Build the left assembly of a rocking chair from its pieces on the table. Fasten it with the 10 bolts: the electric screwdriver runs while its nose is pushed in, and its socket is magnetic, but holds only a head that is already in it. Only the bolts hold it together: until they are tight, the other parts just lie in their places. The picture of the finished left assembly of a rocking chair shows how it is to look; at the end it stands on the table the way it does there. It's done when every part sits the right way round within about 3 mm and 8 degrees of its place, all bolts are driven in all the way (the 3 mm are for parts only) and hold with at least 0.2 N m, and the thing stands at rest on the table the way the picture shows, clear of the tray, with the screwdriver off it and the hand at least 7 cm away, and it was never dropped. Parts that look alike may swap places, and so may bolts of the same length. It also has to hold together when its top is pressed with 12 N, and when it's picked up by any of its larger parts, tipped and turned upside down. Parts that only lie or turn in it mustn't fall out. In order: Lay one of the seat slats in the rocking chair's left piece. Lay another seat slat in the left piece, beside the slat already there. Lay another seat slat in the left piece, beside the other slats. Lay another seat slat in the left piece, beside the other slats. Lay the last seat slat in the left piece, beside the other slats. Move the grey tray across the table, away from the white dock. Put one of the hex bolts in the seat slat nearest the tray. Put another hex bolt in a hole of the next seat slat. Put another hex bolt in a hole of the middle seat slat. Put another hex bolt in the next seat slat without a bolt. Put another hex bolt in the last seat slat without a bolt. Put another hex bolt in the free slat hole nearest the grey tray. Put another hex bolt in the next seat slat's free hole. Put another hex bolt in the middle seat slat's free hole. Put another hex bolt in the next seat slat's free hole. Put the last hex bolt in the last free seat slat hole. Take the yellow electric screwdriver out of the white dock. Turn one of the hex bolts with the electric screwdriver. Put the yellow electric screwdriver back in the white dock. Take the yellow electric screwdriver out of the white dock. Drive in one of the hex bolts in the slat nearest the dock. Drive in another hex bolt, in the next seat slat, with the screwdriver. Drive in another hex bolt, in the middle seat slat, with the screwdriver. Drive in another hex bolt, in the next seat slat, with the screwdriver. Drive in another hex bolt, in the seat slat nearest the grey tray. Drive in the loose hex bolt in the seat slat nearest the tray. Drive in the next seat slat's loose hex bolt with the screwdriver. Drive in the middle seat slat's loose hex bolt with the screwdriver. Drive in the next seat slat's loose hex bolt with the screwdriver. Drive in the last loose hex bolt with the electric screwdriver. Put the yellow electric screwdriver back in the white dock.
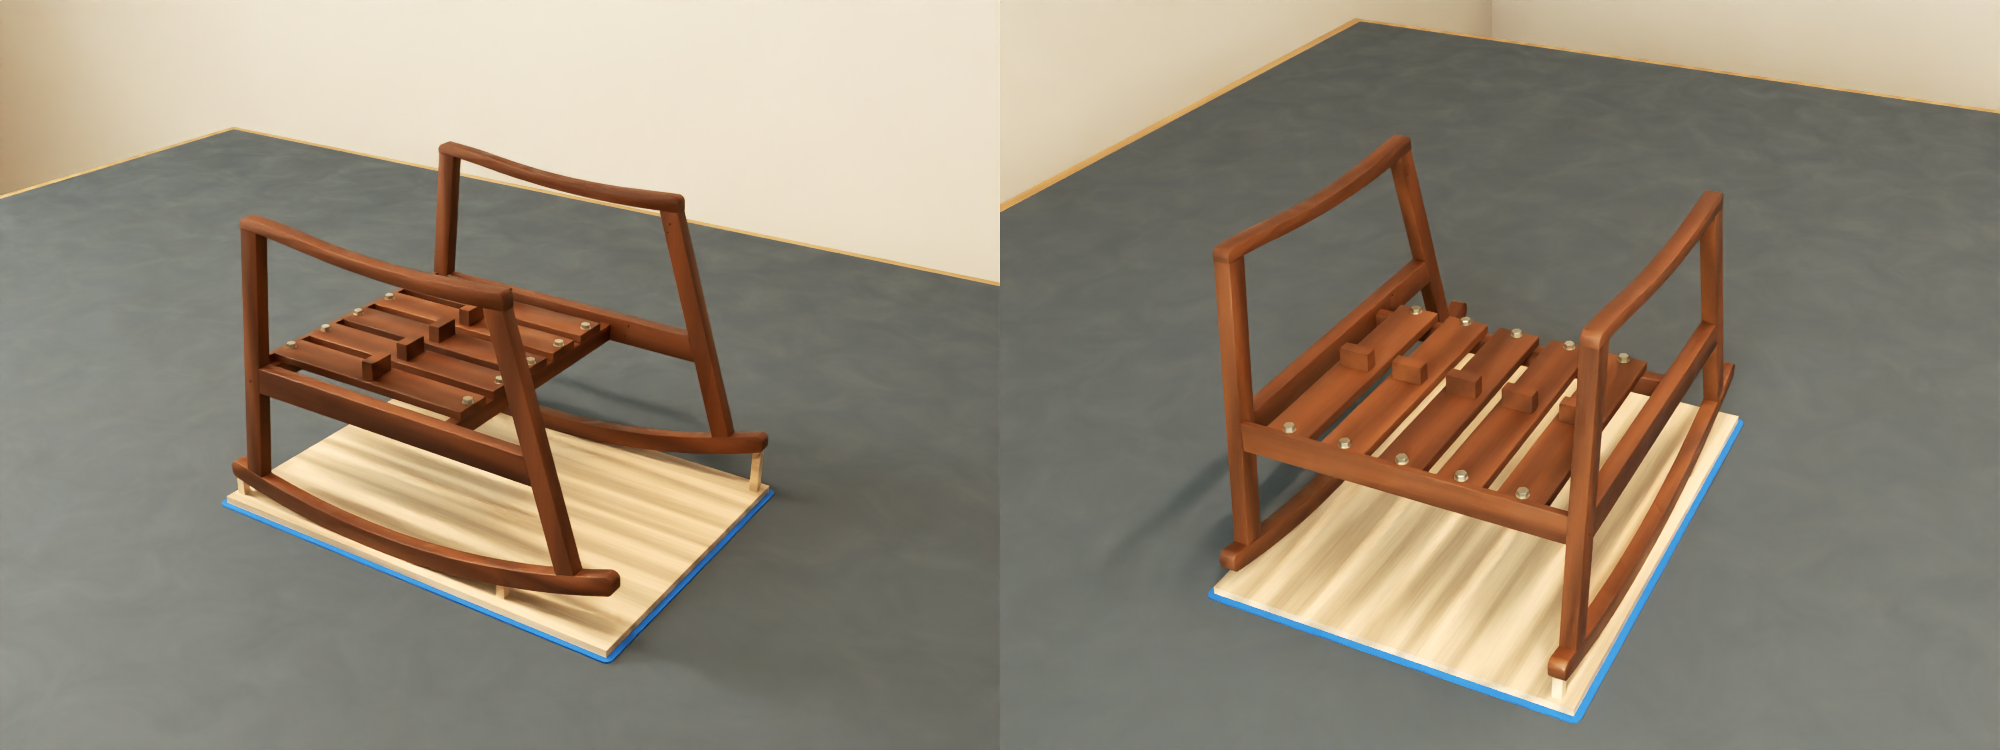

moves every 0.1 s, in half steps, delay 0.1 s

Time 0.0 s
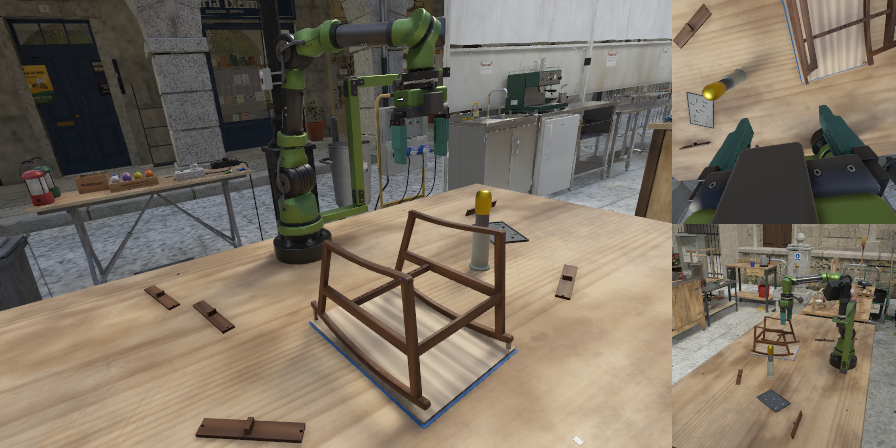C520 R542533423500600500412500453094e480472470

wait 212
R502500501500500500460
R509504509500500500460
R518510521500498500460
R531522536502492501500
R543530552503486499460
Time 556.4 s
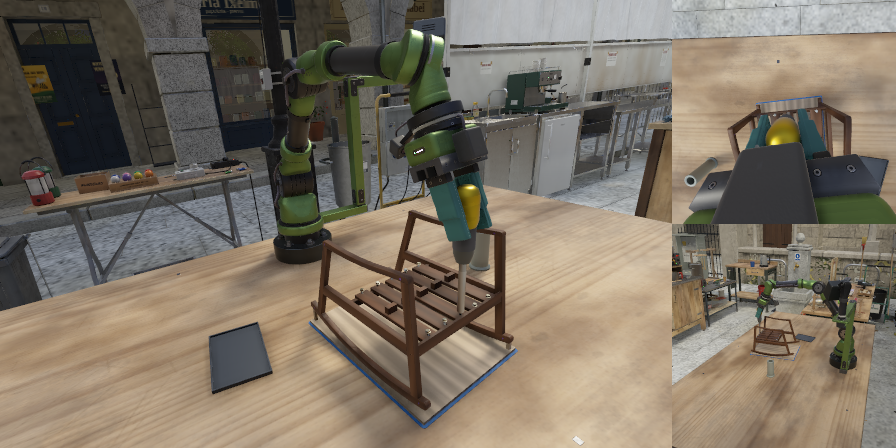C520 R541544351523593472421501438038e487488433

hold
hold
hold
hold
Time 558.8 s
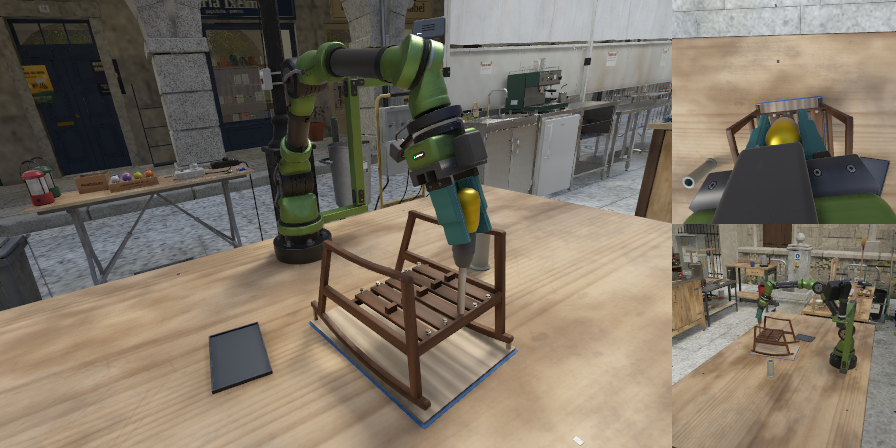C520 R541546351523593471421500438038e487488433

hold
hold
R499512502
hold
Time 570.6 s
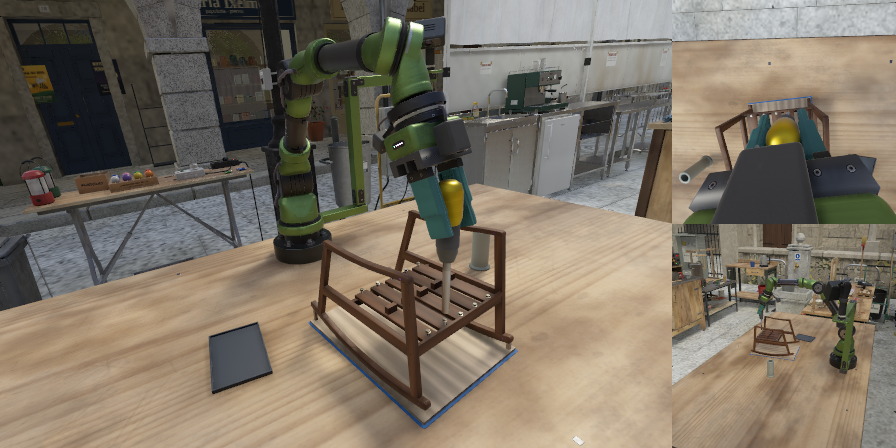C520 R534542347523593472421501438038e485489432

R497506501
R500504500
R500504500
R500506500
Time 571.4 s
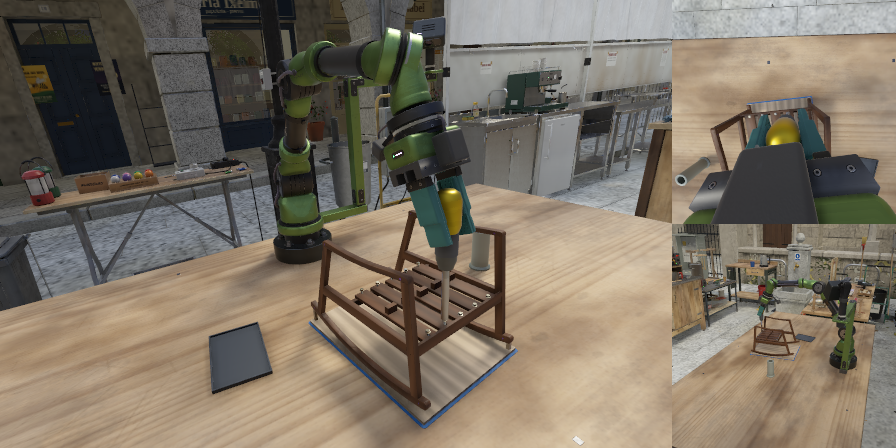C520 R534544346523593472421501438038e485489431

hold
R499502497
R498502499
hold
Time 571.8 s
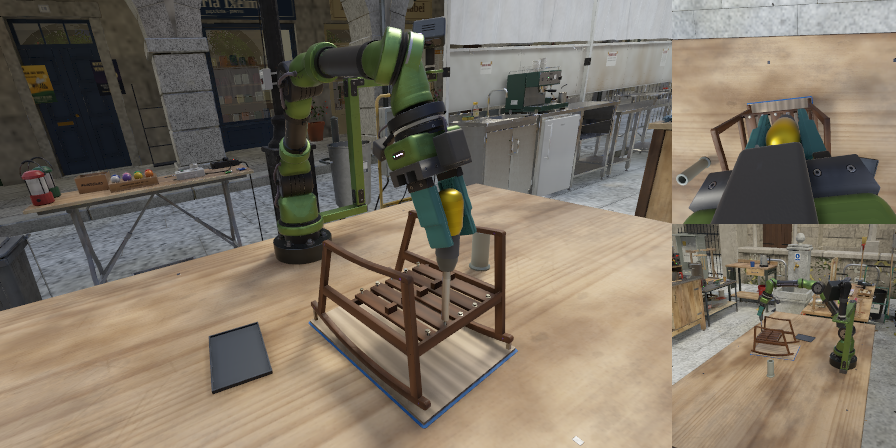C520 R534544346523593472421501438038e485489431

hold
hold
hold
R500500500
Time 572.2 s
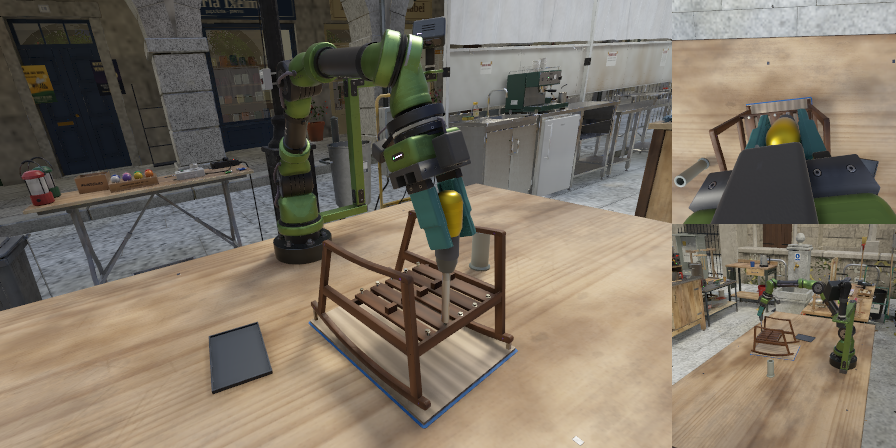C520 R534544346523593472421501438038e485489431

R500502500
R500506500
R499510502
R501514503
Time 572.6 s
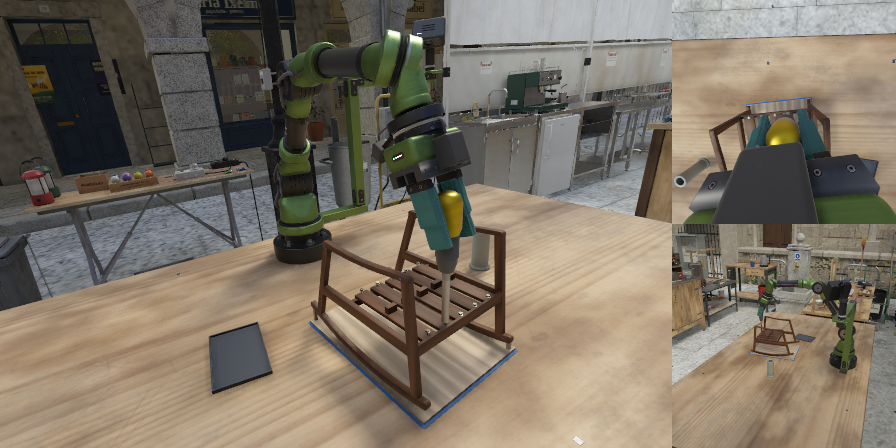C520 R534545346523593471421501438038e485489431

R500514500
R500514500
hold
hold
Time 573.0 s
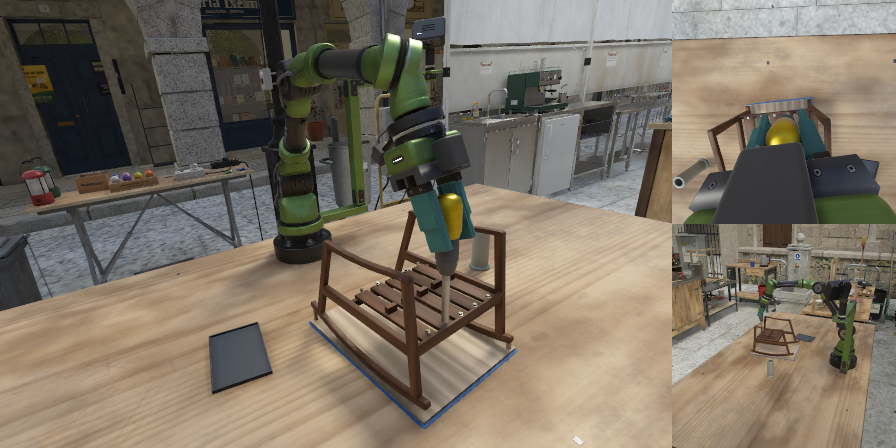C520 R534545346523593471421501438038e485489431

hold
hold
R500512500
hold
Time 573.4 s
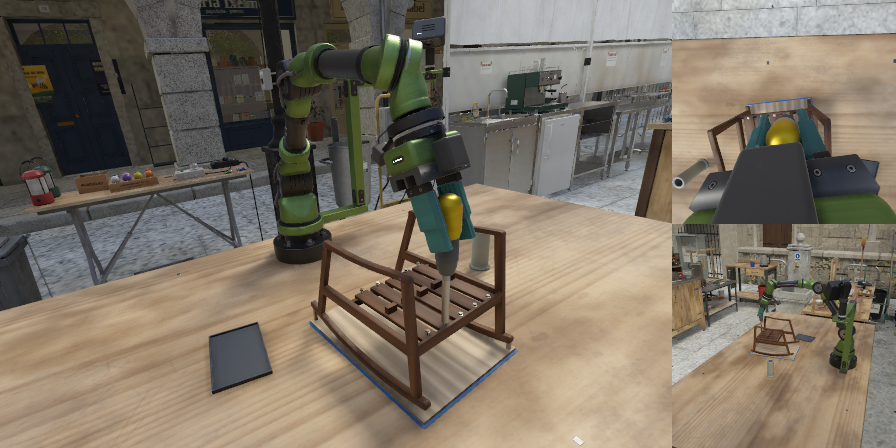C520 R534545346523593471421501438038e485489431

hold
R500512500
hold
R500512500
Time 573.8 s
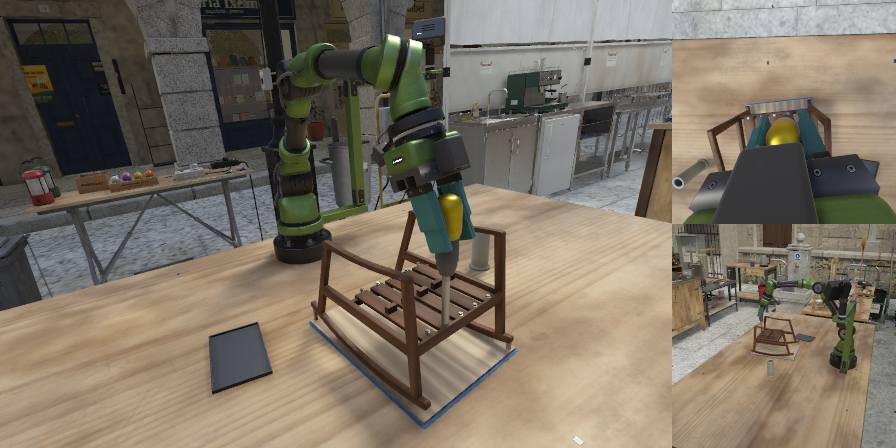C520 R534546346523593471421501438038e485489431

hold
hold
hold
hold
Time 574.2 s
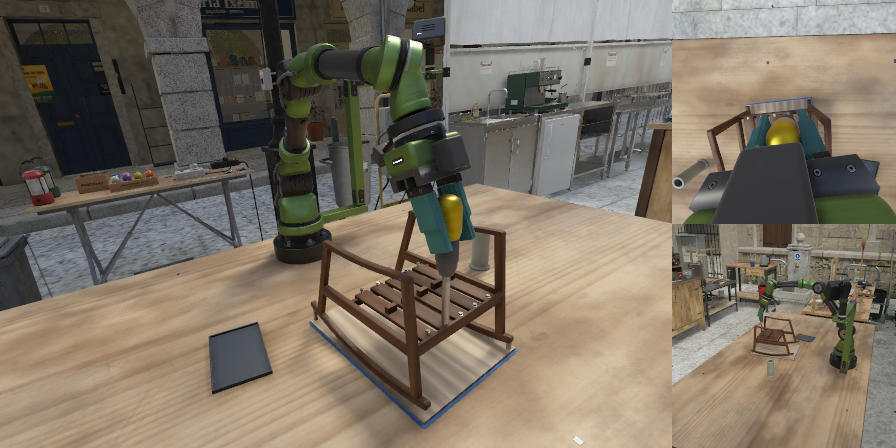C520 R534546346523593471421501438038e485489431

R502512501
hold
R501512498
R501512498
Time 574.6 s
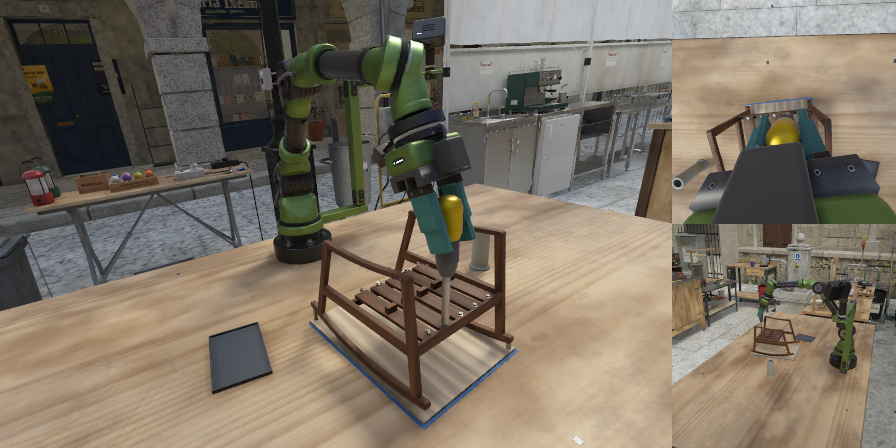C520 R534546346523593471421500438038e485489431

hold
R500512500
hold
R500514500
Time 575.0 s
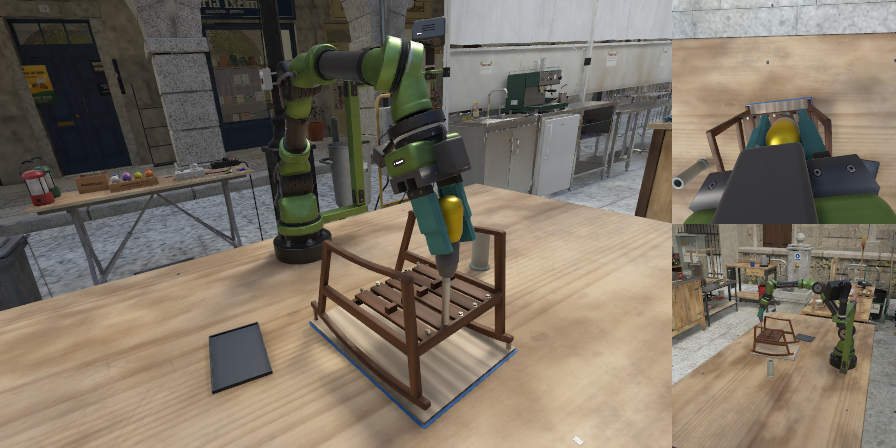C520 R534546346523593471421501438038e485489431

hold
hold
hold
hold
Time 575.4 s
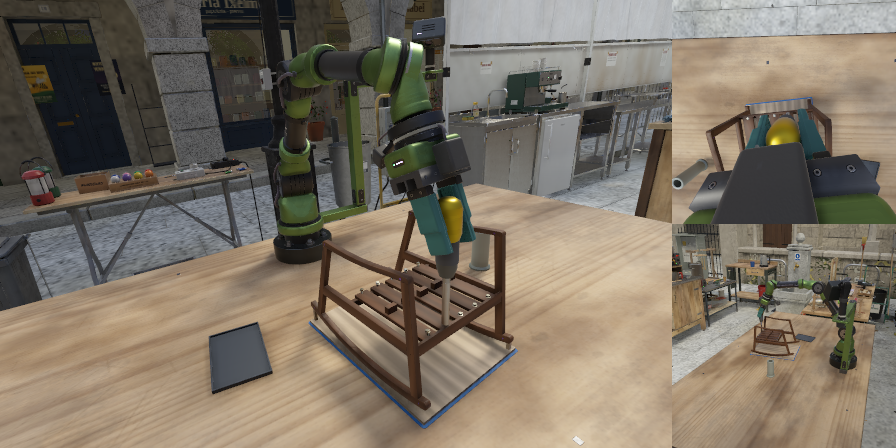C520 R534546346523593471421501438038e485489431

hold
hold
R500512500
R500514500
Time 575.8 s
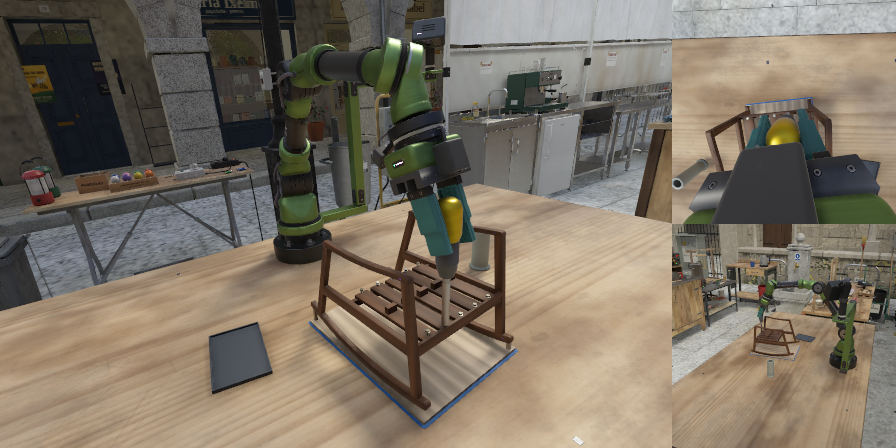C520 R534546346523593471421501438038e485489431

hold
hold
R500514500
R500512500
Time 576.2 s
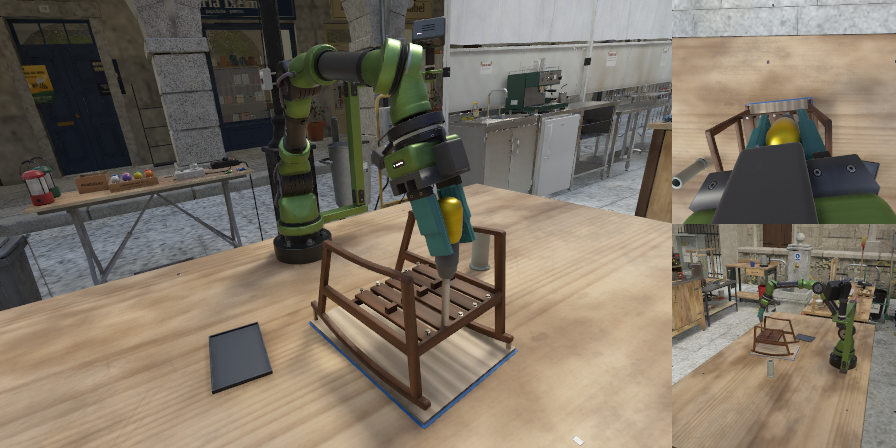C520 R534547346523593471422501438038e485489431

R500508500
R500504500
R500500500
R500498500
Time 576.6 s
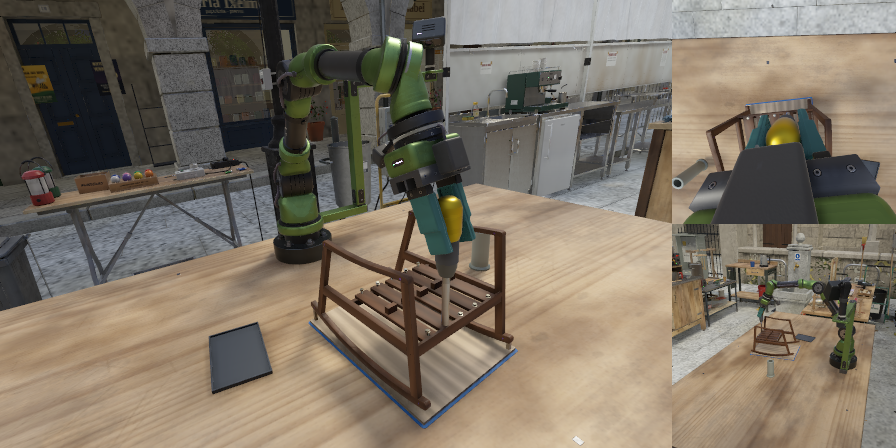C520 R534546346523593471421501438038e485489431

R500504500
R500510500e494502495
R500516500
R500518500
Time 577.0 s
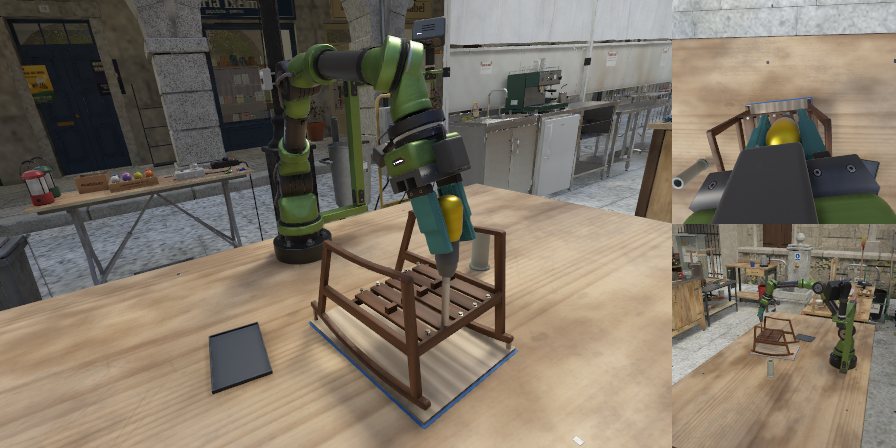C520 R534546346523593471422500438038e484489431

R500516500
hold
hold
hold
